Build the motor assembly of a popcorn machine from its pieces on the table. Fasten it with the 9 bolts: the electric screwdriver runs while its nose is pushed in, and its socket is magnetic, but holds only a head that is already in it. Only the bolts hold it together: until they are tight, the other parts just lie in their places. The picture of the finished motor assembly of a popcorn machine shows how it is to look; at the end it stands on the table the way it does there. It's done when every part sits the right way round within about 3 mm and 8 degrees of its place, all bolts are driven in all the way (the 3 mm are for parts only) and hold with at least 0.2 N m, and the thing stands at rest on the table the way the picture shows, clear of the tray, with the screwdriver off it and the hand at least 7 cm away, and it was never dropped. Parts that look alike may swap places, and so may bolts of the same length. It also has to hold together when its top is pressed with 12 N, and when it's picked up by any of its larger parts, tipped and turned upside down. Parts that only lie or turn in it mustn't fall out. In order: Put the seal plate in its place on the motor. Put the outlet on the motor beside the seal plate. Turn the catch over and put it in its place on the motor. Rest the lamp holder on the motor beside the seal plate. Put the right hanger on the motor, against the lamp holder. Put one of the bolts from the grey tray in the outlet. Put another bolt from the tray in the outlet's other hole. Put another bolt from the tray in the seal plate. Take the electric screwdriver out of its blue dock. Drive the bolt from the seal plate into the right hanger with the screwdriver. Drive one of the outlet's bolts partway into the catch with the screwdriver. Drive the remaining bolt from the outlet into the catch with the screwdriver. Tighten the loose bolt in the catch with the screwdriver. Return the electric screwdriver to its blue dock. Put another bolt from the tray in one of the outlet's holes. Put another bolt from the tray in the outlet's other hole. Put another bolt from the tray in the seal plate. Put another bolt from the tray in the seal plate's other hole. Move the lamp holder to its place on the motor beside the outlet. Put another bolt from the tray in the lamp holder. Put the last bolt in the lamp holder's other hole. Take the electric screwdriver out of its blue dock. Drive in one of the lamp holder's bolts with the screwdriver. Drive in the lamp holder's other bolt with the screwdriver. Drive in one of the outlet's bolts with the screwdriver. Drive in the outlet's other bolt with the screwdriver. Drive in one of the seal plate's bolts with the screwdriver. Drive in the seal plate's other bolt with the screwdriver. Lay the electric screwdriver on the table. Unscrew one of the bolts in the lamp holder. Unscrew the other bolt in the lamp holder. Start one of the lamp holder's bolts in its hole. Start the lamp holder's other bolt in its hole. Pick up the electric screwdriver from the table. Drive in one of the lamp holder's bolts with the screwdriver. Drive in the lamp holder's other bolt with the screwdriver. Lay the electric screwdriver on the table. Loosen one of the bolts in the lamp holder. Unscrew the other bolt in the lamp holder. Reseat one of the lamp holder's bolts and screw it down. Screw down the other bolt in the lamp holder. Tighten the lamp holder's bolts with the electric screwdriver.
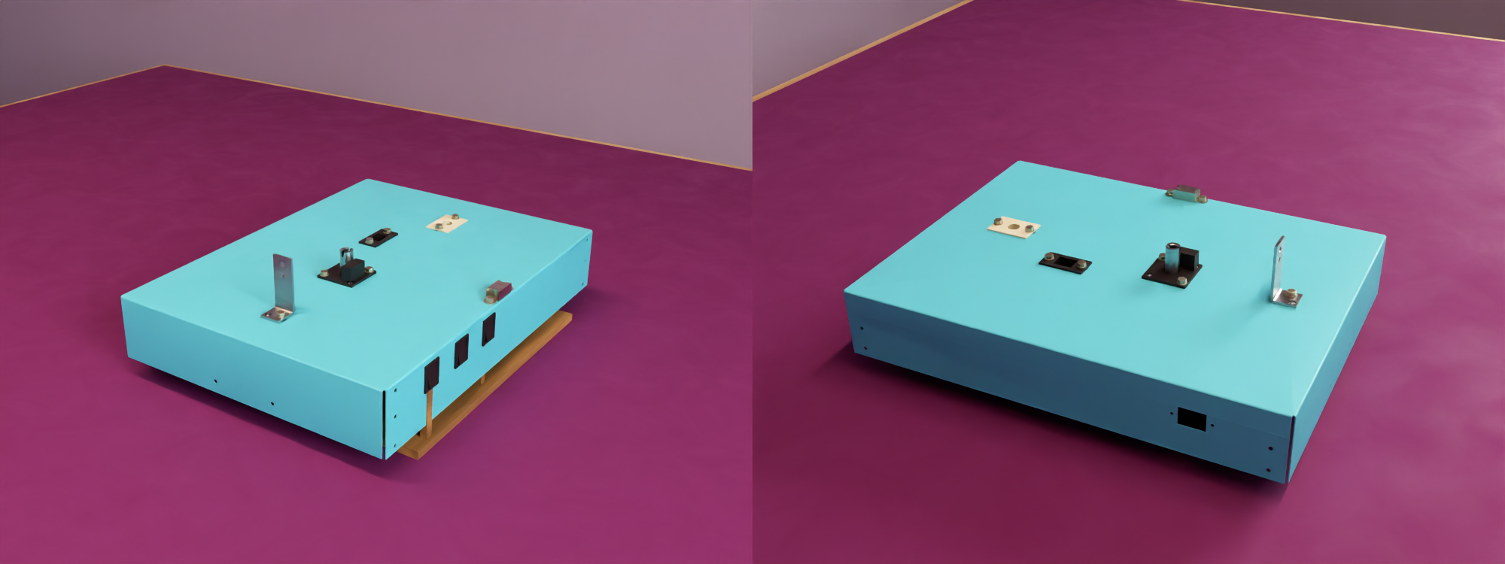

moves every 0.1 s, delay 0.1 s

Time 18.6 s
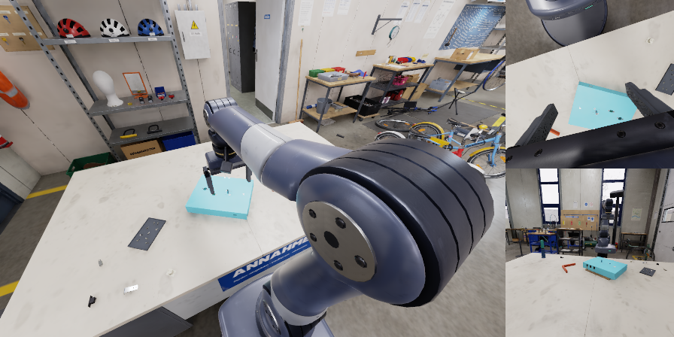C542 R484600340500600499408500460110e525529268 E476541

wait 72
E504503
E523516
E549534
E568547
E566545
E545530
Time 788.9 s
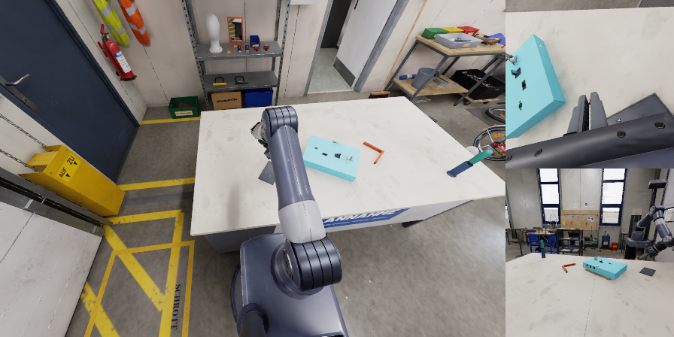C554 R551686396559575472431529434006e526582350 E494554

R536495512517520509500
R535496514518520509500
R536497513518519509500
R538498513517520509500
R537500512517520509500
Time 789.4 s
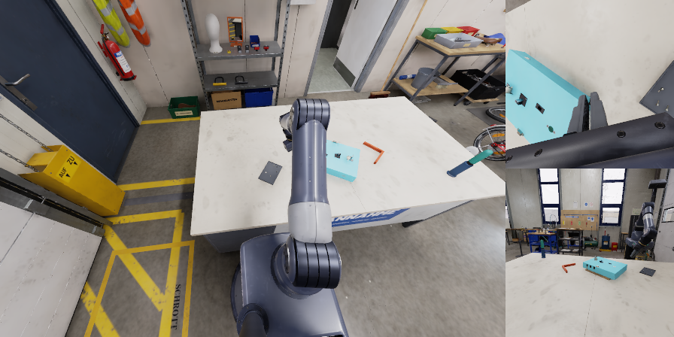C554 R569684402538590480410532471006e542577348 E494554

R536501513517519509500
R538502514517519509500
R540504515517520509500
R540505515517519508500
R539505516516518507500
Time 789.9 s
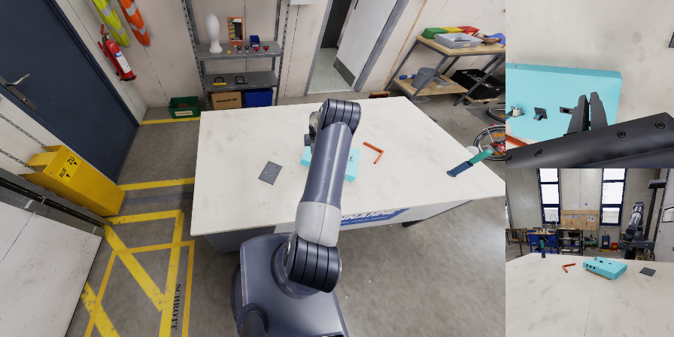C554 R590685410517598500403517516006e559577345 E494554

R535505514513514506500
R529505510511511505500
R520507506508508504500
R510509504504504502500
R503508501
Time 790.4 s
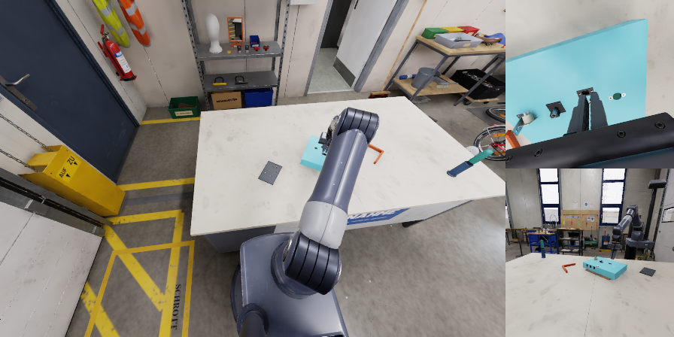C554 R607689417509598519409500542006e572583343 E494554

hold
hold
hold
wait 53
R499499500
R498500502
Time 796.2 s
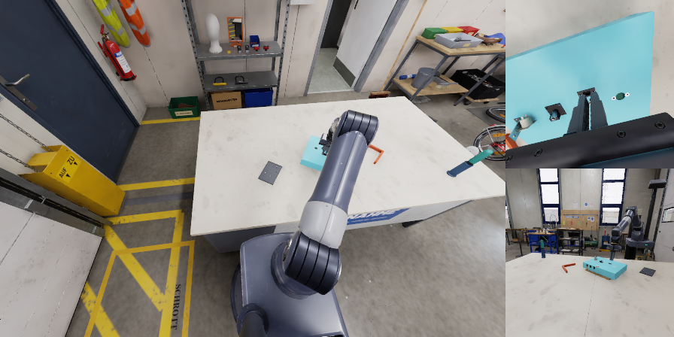C554 R608691417509598520410499543006e572585343 E494554

R497501503
R497502503
R498503501
R498504500
R499504499
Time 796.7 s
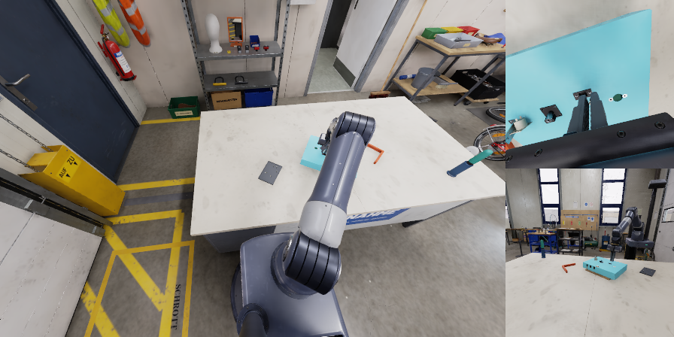C554 R607693419509598520410499543006e572587344 E494554

R499503499
R500503499
R500503499
R500503499
R500502499
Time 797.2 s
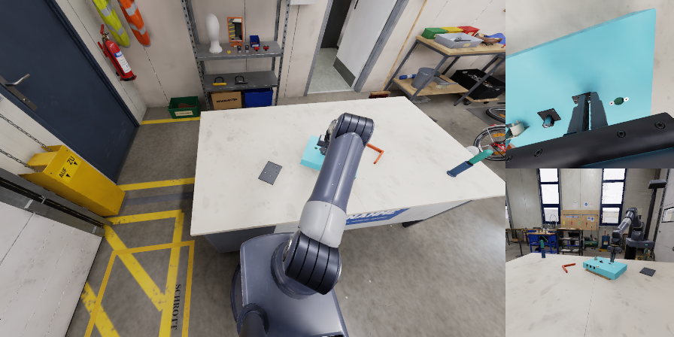C554 R607695419509598520410499543006e572589345 E494554

R500501499
hold
hold
R499499499
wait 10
R500499499
R500500499
R500501500
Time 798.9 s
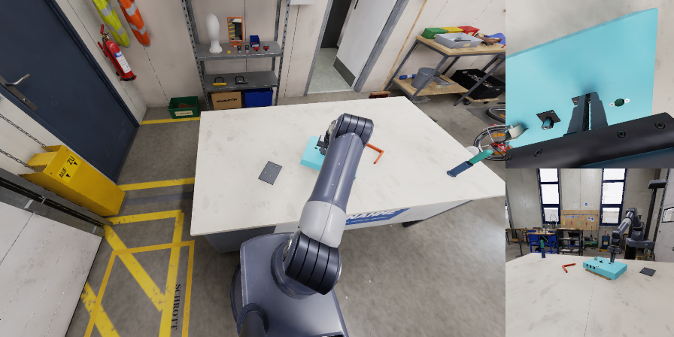C554 R607696419509598520410499543006e572589345 E494554

R500501500
R500501499
R500502498
R500503498
R500499499
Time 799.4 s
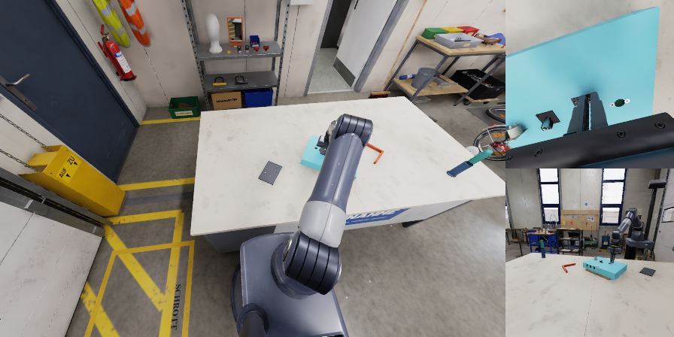C554 R608694419509597521410499543006e573587345 E494554

hold
hold
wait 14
R499499498
R499499497
hold
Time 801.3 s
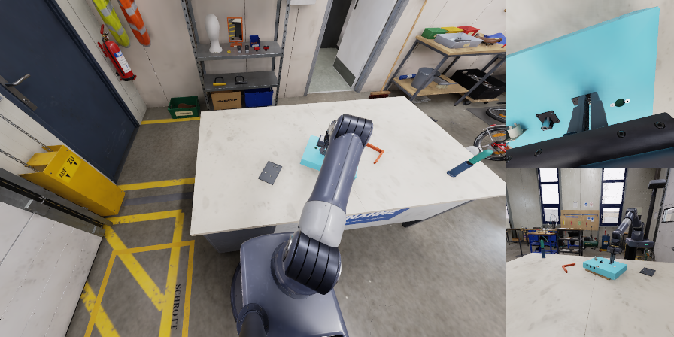C554 R607697419509598520410499543006e572589345 E494554

R500500499
R500501500
R500502499
R500502499
hold
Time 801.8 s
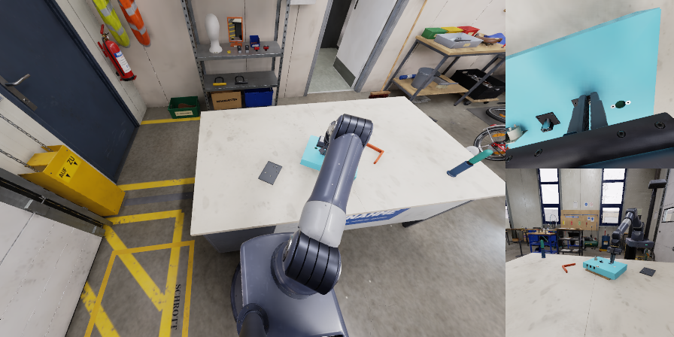C554 R607697419509598520410499543006e572590345 E494554

R499500499
hold
hold
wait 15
R500500500
R500501500
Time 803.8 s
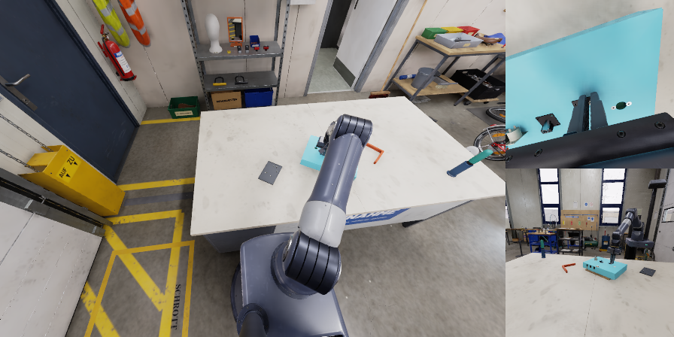C554 R607698419509598520410499543006e572590345 E494554

R499501500
R498501500
R498501499
R498501498
R499501498
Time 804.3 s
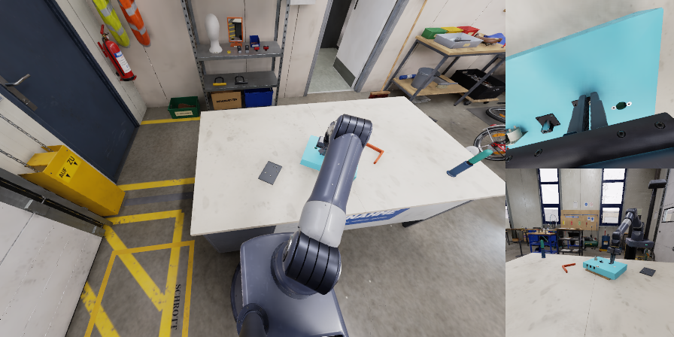C554 R607695419509597520410500543006e573587345 E494554

R500501498
R501501499
hold
R501500500
R501500501
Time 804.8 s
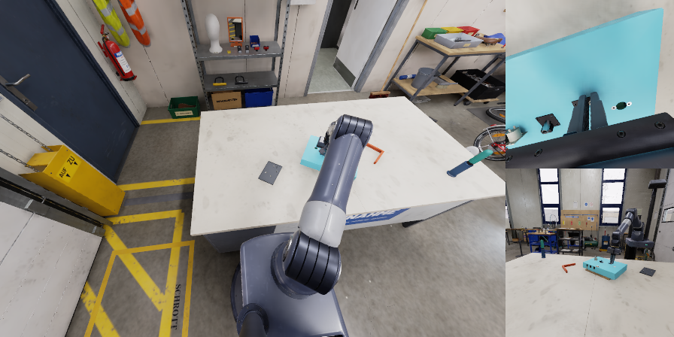C554 R608695419508598520410499543006e574587345 E494554

R500500501
R500500502
R500500501
hold
R500500500
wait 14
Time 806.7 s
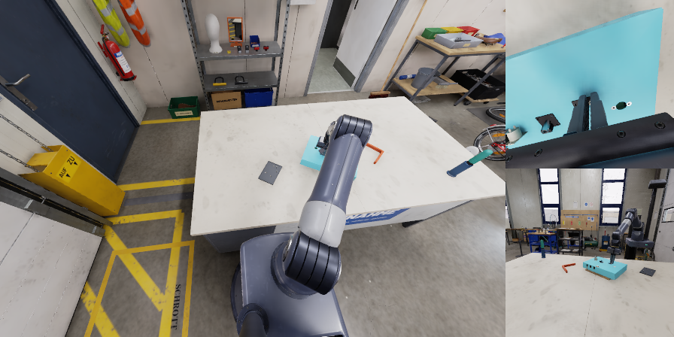C554 R607695419509598520410499543006e573587345 E494554

hold
hold
hold
hold
R500500499
hold
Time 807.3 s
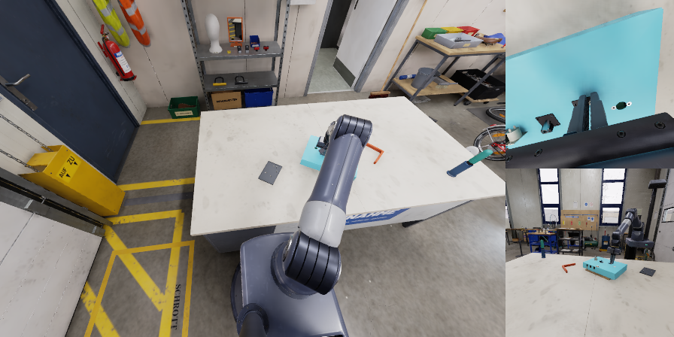C554 R607695419509598520410499543006e573587345 E494554

hold
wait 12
R500500500500500500514
R500500500500500500511
hold
hold
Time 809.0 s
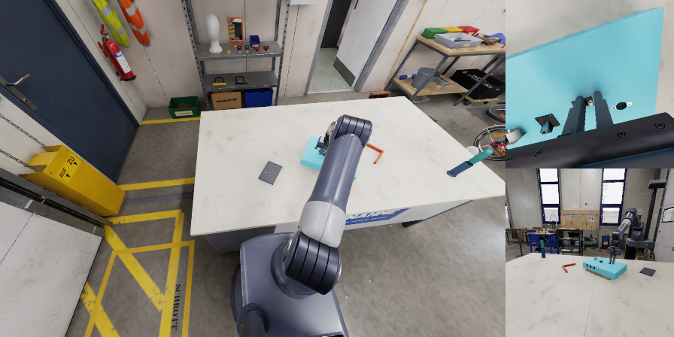C554 R607698419509598520410499543017e572590345 E494554

hold
hold
hold
hold
hold
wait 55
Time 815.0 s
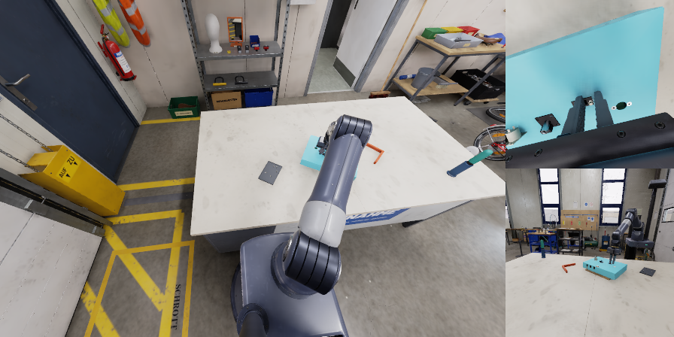C554 R607698419509598520410499543017e572590345 E494554

hold
hold
hold
hold
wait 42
R499497498
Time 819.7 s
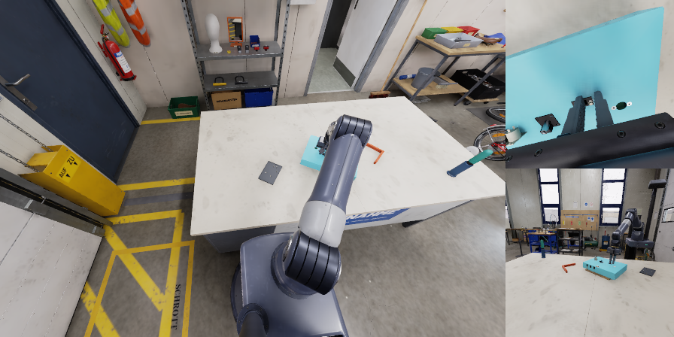C554 R607698419509598520410499543017e572590345 E494554

R496489497500499499500
R490482495498497498500
R477484491493491496500
R464489487489486493505
R459493486487483491500
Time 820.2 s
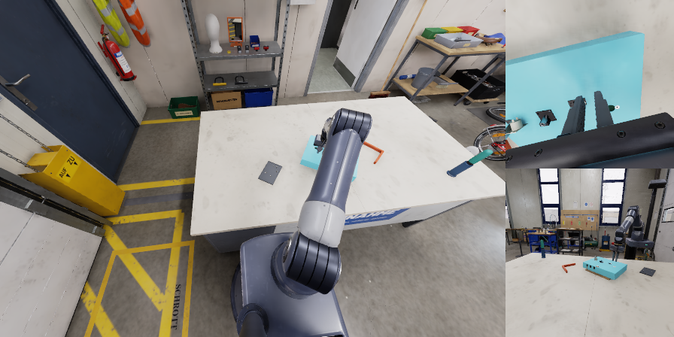C554 R597692416513598512405509531018e565583345 E494554

R460495486485481490500
R463496486485480490500
R465496486485480490500
R466497487485481490500
R466498488485481490500
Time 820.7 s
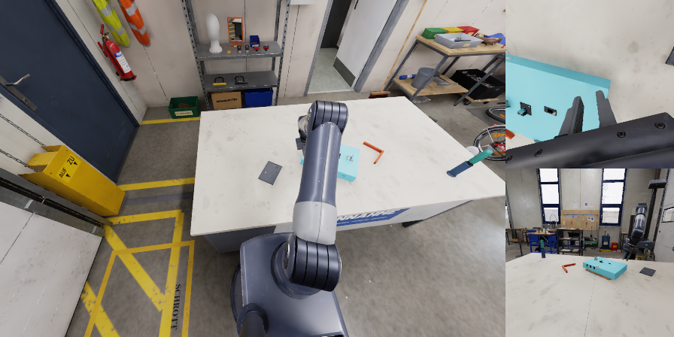C554 R579690409529596494404528493022e552580348 E494554

R466500488485481490503
R466500488484480490500
R467500490484480490496
R468499492485481490500
R468499492485480490500
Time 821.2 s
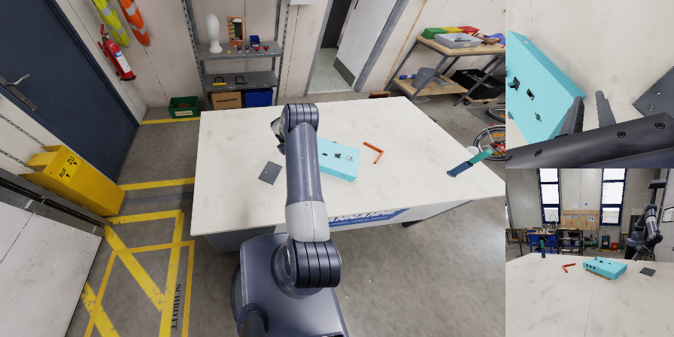C554 R558690403553583482425537445022e531584351 E494554

R469500492485480491500
R469501492485481490500
R469504491485481490500
R468505492485480490500
R467507492485480490500
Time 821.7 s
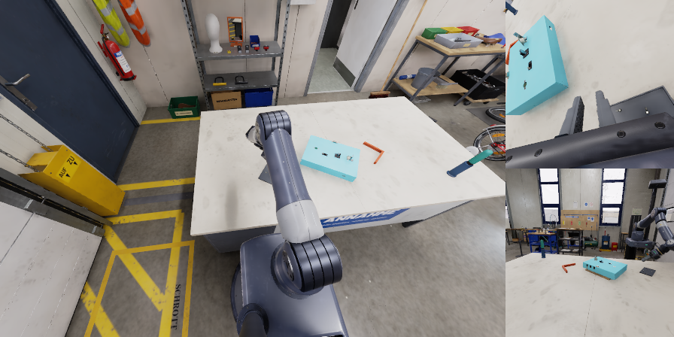C554 R541691399574566485459526413022e513592351 E494554

R466509492486481491500
R465512492486481491500
R467516494487482491500
R470521496488484492500
R480522497491488494500
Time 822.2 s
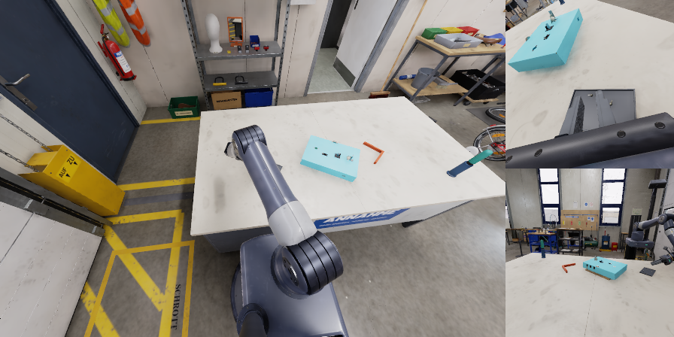C554 R522699397587549498494506400022e495606348 E494554

R490522497494492496500
R498520498497495498500
R503514499
R504507499
hold
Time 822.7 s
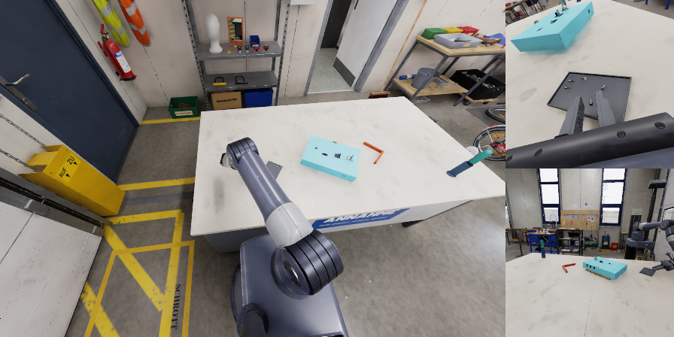C554 R520708396589546502503500400022e493615347 E494554

hold
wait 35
R501499499500500500494
R501500500500501500500
R502501500500501500494
R503501500500501500496
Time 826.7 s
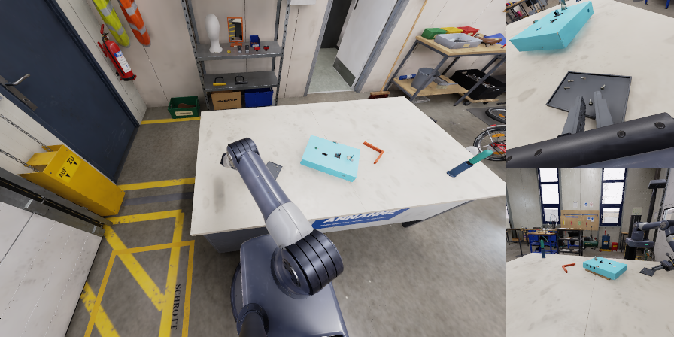C554 R520708396589546502502500400016e493615348 E494554

R503501500500501500500
R503502500500501500500
R504502500500502500500
R504502500
R503502501
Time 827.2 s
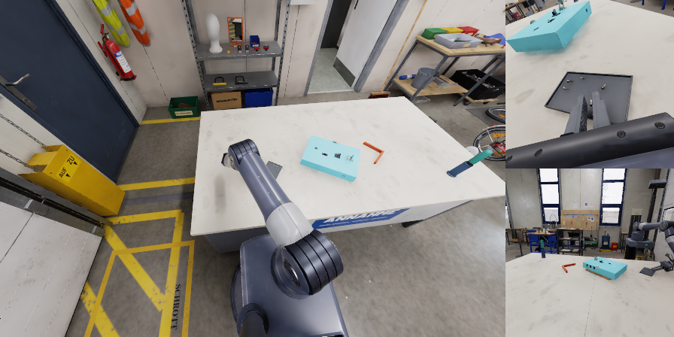C554 R522710397589546499499500400012e494618348 E494554

R501502500500501500500
R501502499
R501502499
R501502500
hold
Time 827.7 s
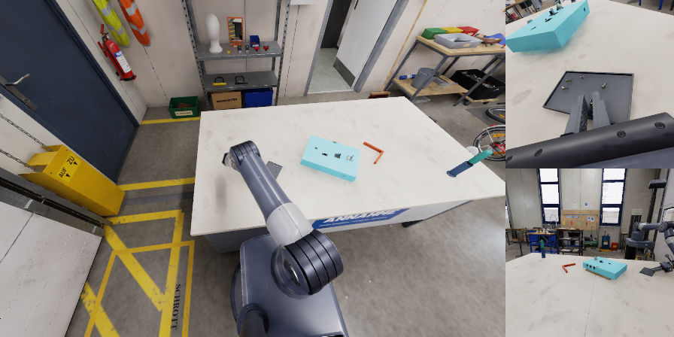C554 R522711397589546498498500400012e494620349 E494554

R501501499
R501502499
hold
R500501500
R501499499
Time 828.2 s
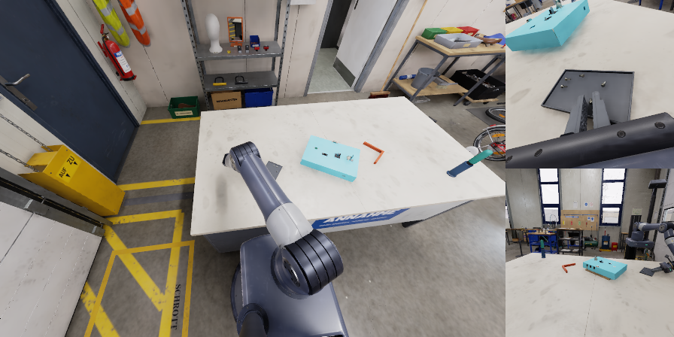C554 R522712397589545498498500400012e494621349 E494554

hold
hold
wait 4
R500500499
hold
hold
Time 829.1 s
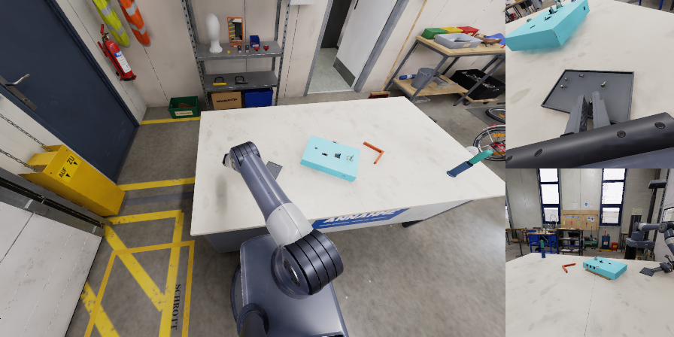C554 R522712397589546498498500400012e494621349 E494554

hold
R501500499500501501500
hold
hold
hold
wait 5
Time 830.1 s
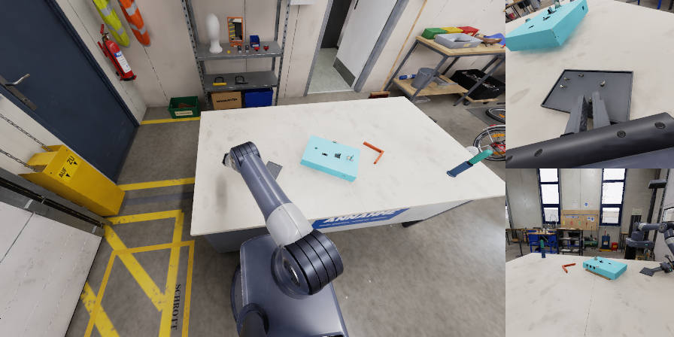C554 R522712397589546497497500400012e495621349 E494554

hold
hold
hold
hold
hold
hold
hold
hold
hold
hold
hold
hold
hold
hold
hold
hold
R502499499
hold
hold
hold
hold
hold
R501500499
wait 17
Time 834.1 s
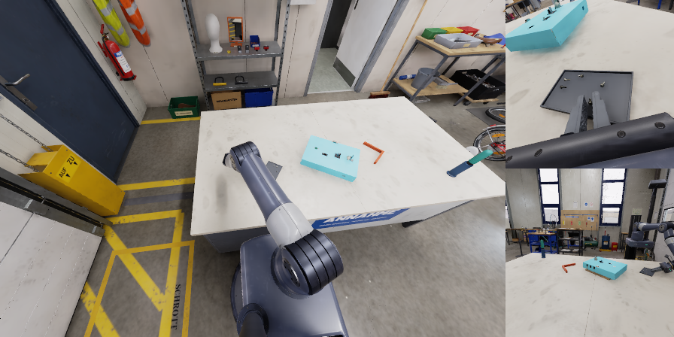C554 R522712396589546497497500400012e495620349 E494554

hold
hold
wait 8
R501500499500500500496
hold
R501500499500500500497
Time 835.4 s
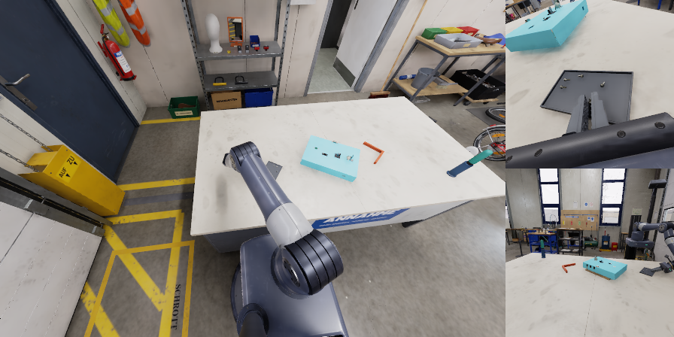C554 R522712396589546497497500400007e495621349 E494554

hold
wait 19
R501499499
R501493500500500501500
R502482500501500501500
R506473501502503503500
